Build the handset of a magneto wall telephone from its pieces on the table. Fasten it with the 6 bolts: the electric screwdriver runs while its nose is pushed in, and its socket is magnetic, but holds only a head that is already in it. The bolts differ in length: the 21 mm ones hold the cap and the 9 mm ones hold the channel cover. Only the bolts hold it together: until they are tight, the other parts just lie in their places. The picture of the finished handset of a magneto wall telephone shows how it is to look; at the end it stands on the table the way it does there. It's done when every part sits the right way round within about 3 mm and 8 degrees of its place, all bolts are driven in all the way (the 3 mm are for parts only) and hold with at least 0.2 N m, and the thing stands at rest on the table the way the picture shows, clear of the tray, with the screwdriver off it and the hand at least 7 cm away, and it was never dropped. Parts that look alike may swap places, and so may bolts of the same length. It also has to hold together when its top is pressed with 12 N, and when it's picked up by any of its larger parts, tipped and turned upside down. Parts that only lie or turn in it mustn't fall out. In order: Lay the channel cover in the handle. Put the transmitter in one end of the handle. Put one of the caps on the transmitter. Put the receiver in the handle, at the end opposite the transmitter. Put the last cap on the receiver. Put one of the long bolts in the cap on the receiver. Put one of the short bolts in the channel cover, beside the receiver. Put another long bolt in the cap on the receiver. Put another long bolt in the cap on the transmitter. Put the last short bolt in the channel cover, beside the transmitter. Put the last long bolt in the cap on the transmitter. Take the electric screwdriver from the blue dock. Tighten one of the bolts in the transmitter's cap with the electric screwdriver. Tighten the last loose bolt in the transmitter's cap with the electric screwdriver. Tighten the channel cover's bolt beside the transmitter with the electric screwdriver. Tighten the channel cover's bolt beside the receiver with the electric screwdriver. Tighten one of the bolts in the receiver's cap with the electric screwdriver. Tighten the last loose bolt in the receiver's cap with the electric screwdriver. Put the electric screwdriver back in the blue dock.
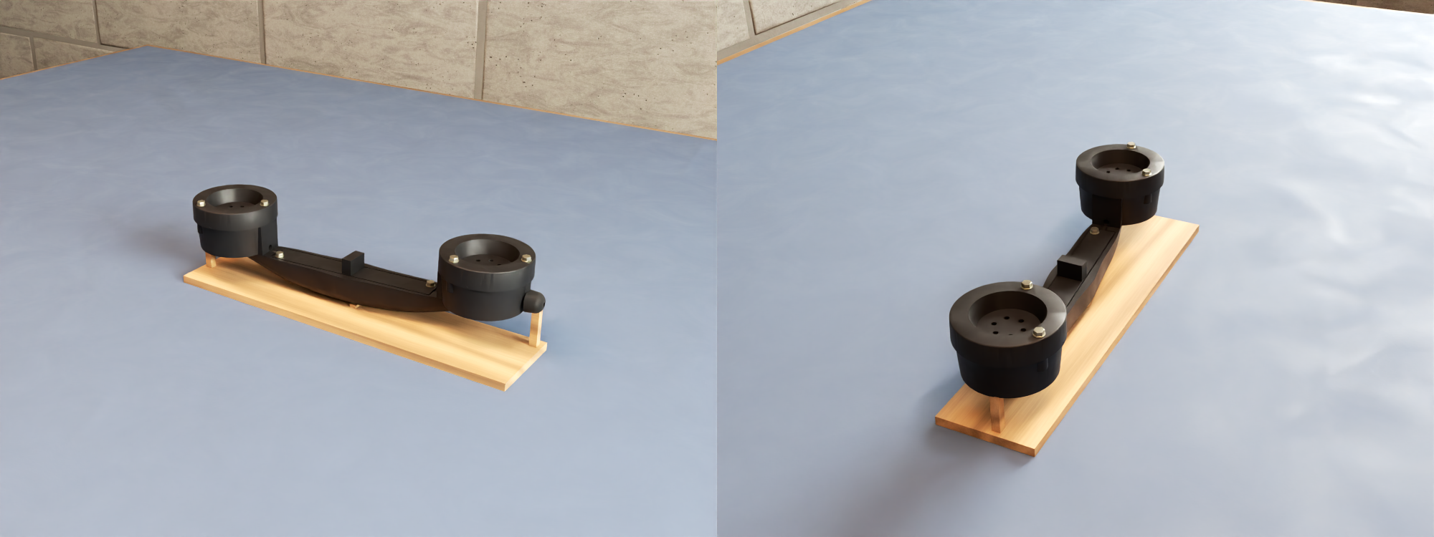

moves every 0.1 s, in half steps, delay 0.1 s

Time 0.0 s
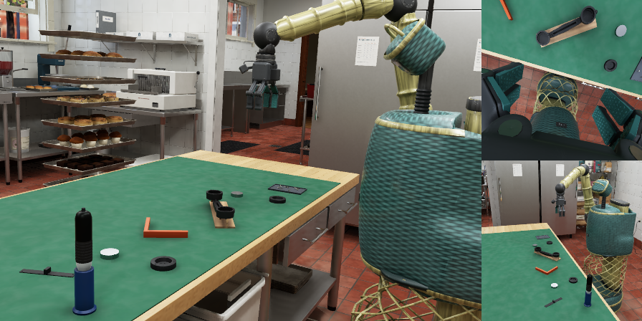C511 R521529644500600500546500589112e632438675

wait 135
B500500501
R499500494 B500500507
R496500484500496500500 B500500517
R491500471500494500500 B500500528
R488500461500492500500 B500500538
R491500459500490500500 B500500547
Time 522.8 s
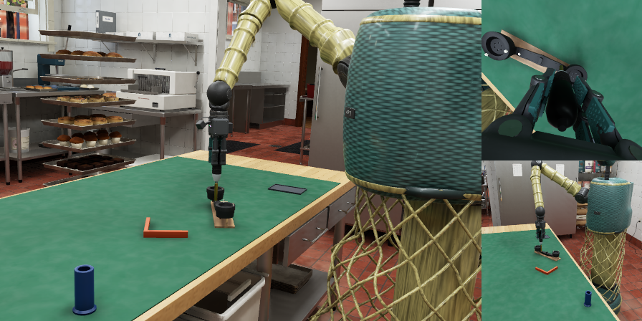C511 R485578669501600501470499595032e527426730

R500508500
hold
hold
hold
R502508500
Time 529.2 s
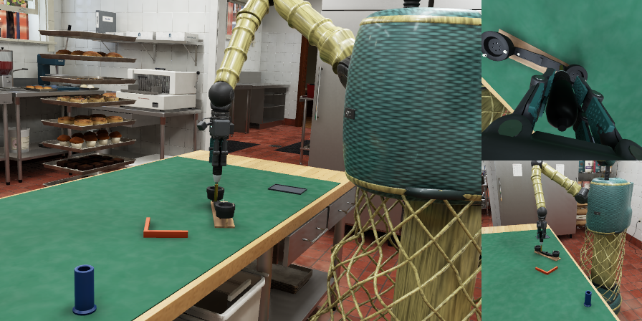C511 R485578666498600508470492595032e522422722

R508504477514500503500
R510504469520500504500
R511510463527500506500e431490391
R513512459529500506500
R513512461529500506500
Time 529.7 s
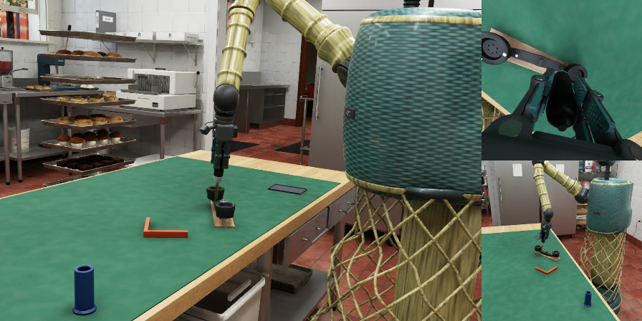C511 R488579658492596528472471591032e506418695

R511506467522500504500
R508496475514500503500
R505482486506500502500e498492476
R500466498
R498456504496500498500
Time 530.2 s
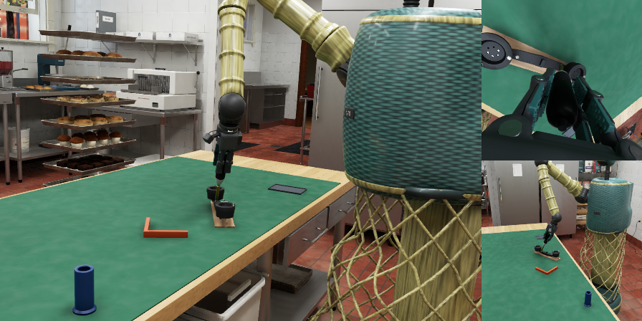C511 R490577652489590542473456586032e501416680

R499450508494500498500
R500452504490500497500e552468554
R500456496486502495500
R501466484479502494500
R504476470473502492500
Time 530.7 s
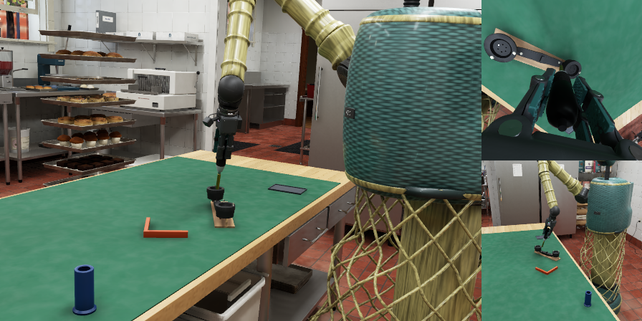C511 R489565652492594532472467590032e515408696

R507484459469502492500e530522578
R506488453469502492500
R505500458471502492500e513540565
R503512466475502494500
R504526478486502495500
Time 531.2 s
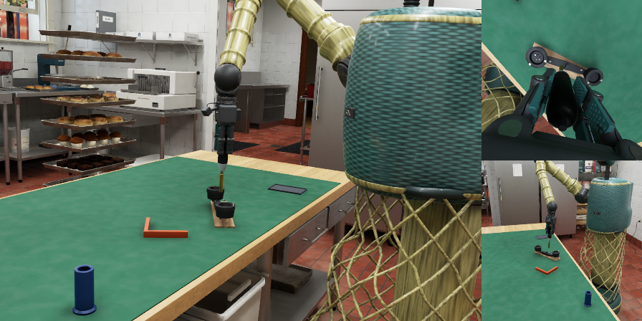C511 R491563641499600506472494596032e520417714

R503538488494500498500
R502536494e471524492
R500524498
R500510500
R502502500
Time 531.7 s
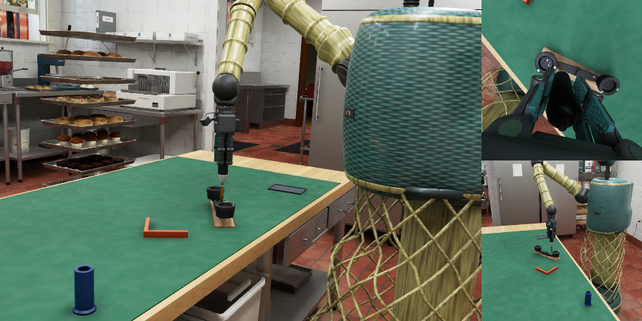C511 R491572639501600501473499596032e514422712

hold
hold
hold
R500498500
hold
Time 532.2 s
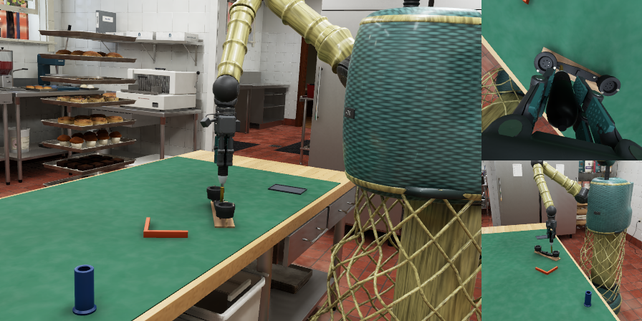C511 R491572639501600501473499596032e514422712

hold
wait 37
R502498498
R506500500
R508502499
R506504498
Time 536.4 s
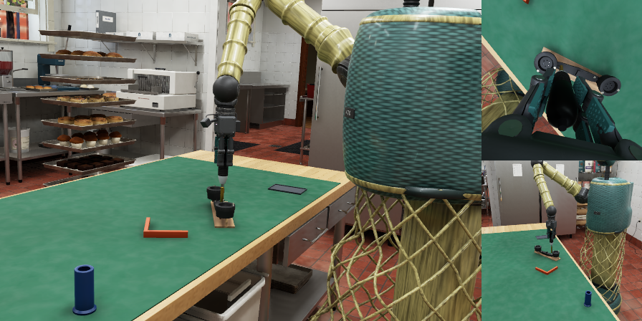C511 R492572639501600501473499596032e514422712

R506506500
R508506499
R506506500
R504506500
R502506500
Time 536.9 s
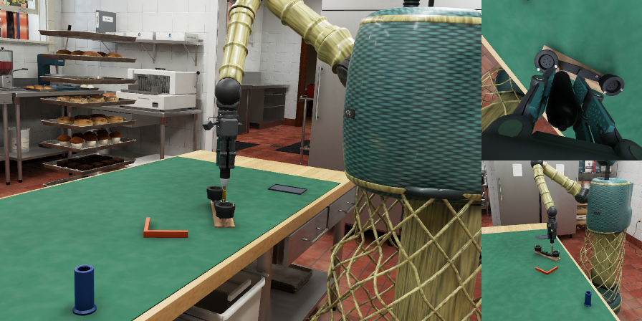C511 R493574639501600501473499596032e512422711

R500506500
R502504500
hold
R502502498
R502506498
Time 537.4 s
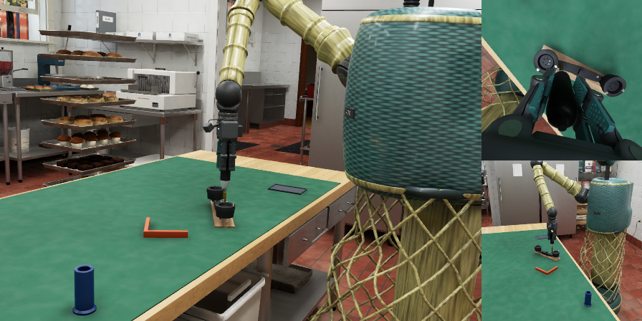C511 R493576639500600501473499596032e511423710

R500508498500500498500
R500510498
R502510498
R502512500
R500510500
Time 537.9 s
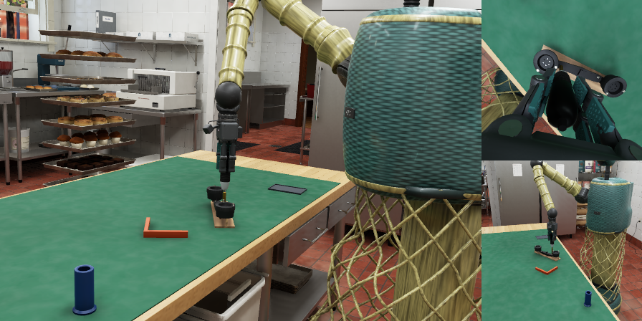C511 R493577639501600502473499596032e510423708

R500508500
hold
R500510500
hold
hold
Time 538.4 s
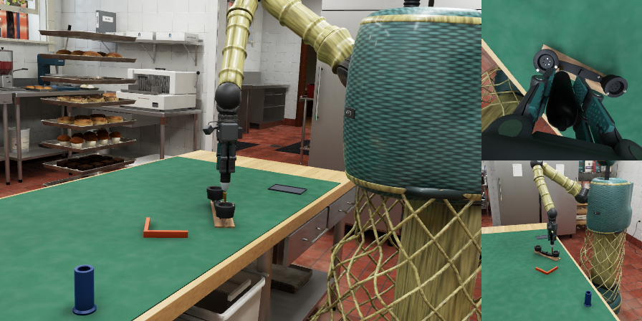C511 R493577639501600502473499596032e510424708

hold
hold
hold
hold
R500510500
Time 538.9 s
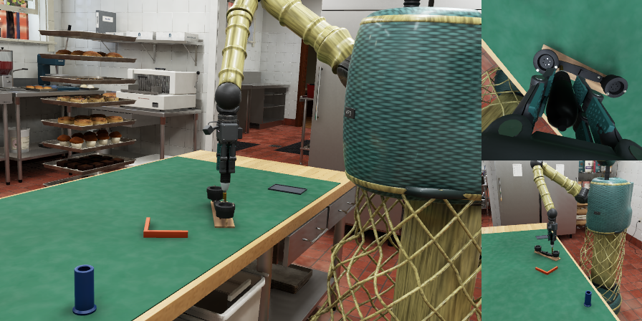C511 R493578639501600502473499596032e509424708

hold
hold
hold
hold
R500510502
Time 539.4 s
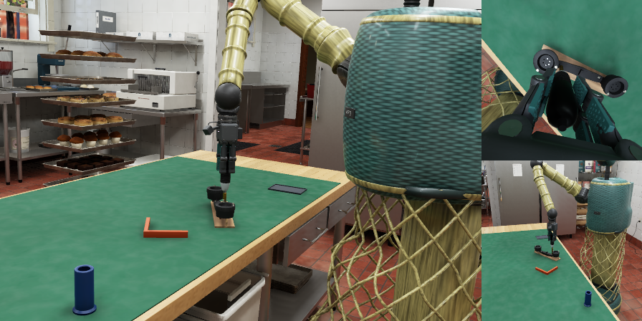C511 R493578639501600502473499596032e509424708

hold
R500510500
hold
hold
hold
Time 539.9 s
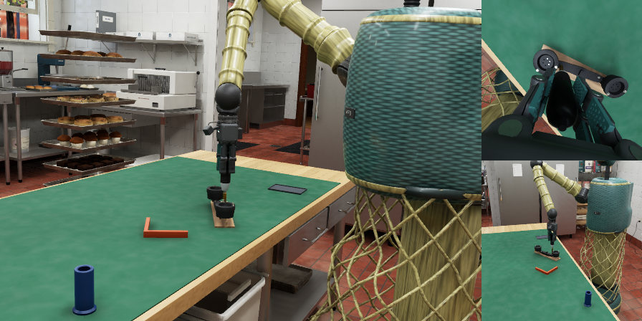C511 R493578639501600501473499596032e509424708

hold
hold
hold
hold
hold
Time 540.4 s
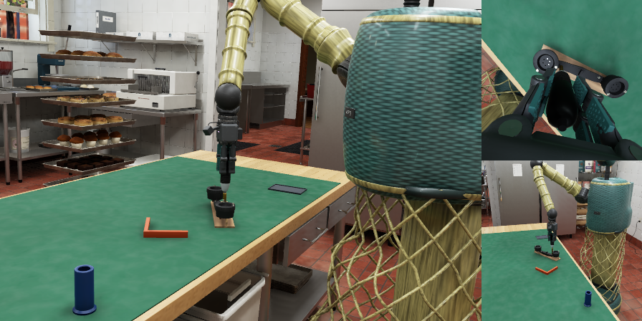C511 R493578639501600501473499596032e509424708

hold
R500508500
hold
hold
hold
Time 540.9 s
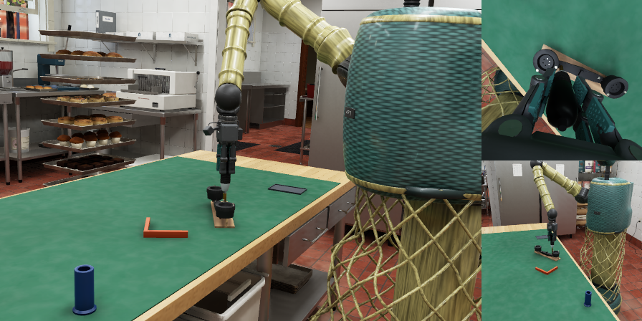C511 R494578639501600501472499596032e509424708

hold
hold
hold
hold
hold
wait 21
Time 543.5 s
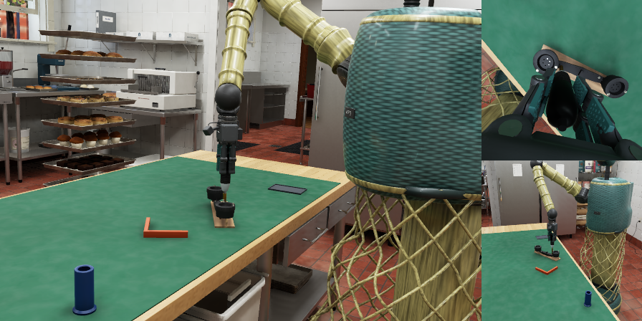C511 R493578639501600501473499596032e509424708

hold
hold
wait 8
R498508500500500498500
R494506500500500494500
R488504501499500492500
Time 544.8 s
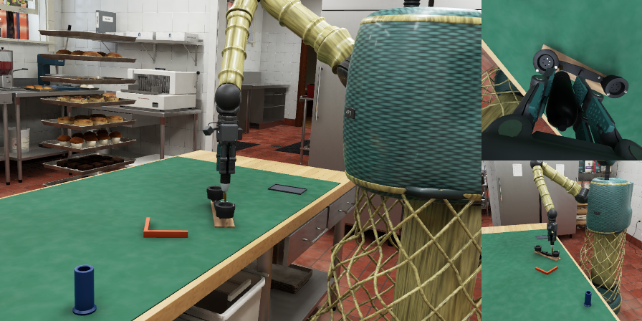C511 R493578639502600501472499596032e509424708

R486502501499500490500
R486500501499502492500
R486500501499502490500
R480502502499500486500
R470506502498500480500
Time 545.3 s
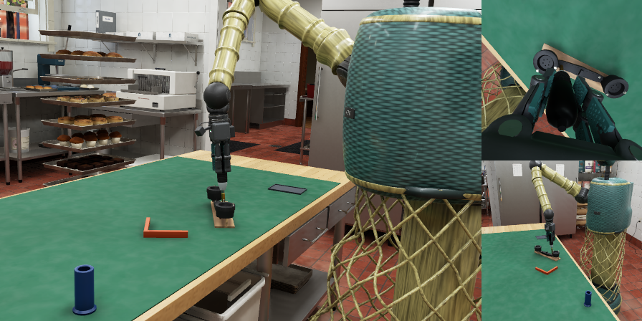C511 R489577639514599501473503596032e508430712

R460508505498500474500e477556520
R454510504498500472500
R456512501498500474500
R464508499501500482500
R476496498499500490500
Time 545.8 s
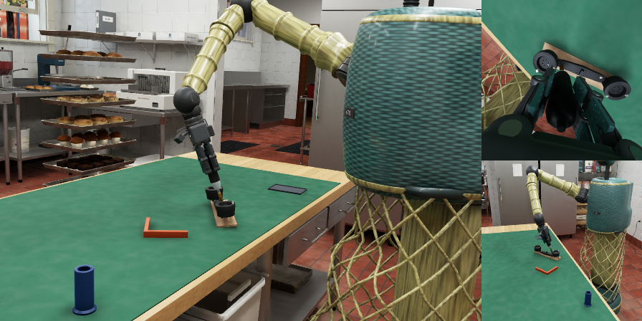C511 R478579640542591499475513596032e500444714

R488482499500500498500
R500464500500500504500e517484513
R508452499500500506500
R514448499501500508500
R516450497501500510500
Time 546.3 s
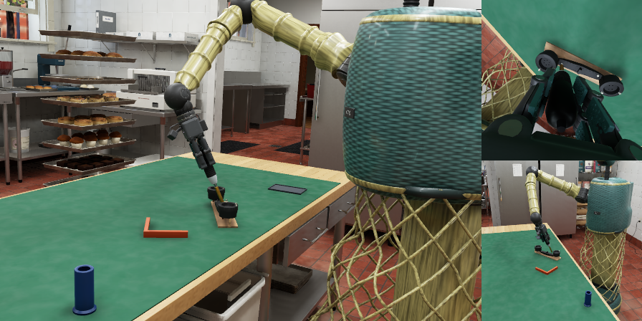C511 R477572640541591499475512596032e505439717

R521458492501500516500
R531468488502500524500e537456509
R539478481502500530500
R540484479503500532500
R538486479502500532500
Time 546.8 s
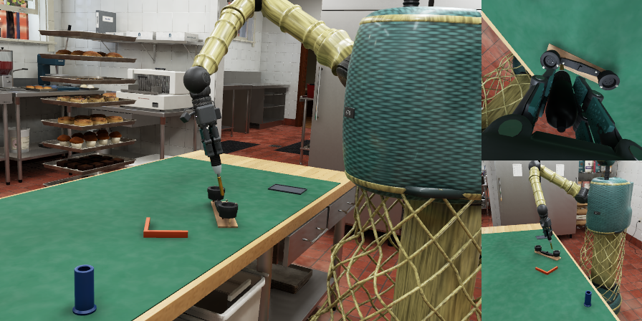C511 R485563638520598500473505596032e514425716

R533488483500500528500e526446470
R525490488499500518500
R516492495501500510500
hold
R500498498500500500500
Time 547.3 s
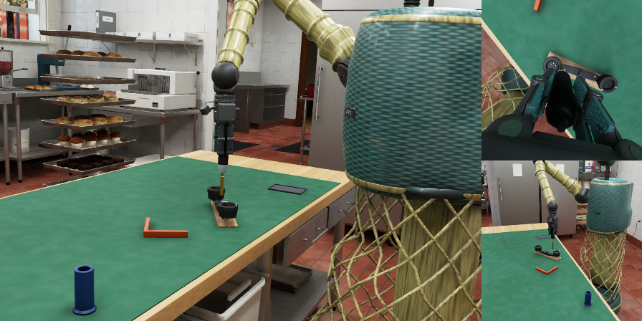C511 R491561634501600501473499596032e518415710

hold
hold
hold
hold
hold
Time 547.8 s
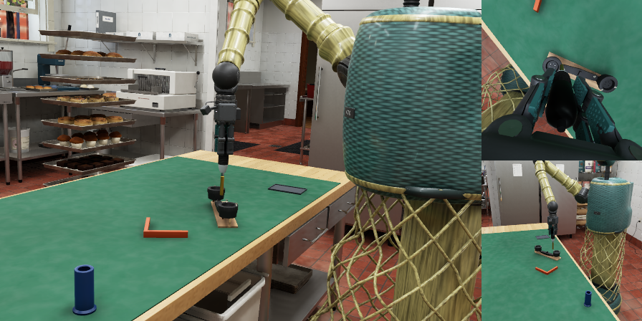C511 R491561634501600501473500596032e518415711

hold
hold
hold
hold
hold
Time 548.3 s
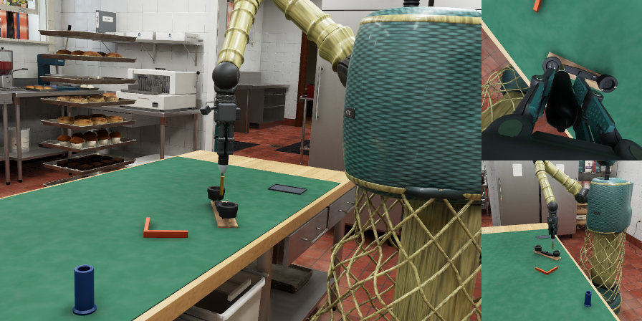C511 R491561634501600501473500596032e518415711

hold
hold
hold
hold
hold
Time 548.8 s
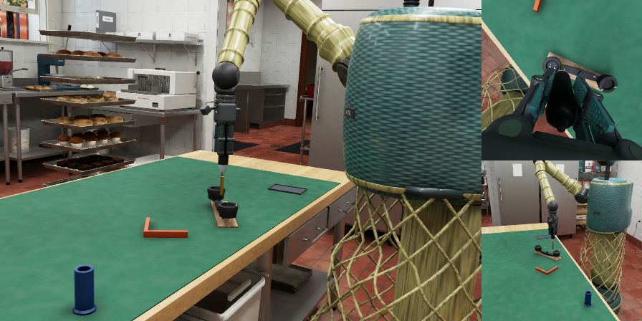C511 R491561634501600501473500596032e518415711

hold
hold
hold
hold
hold
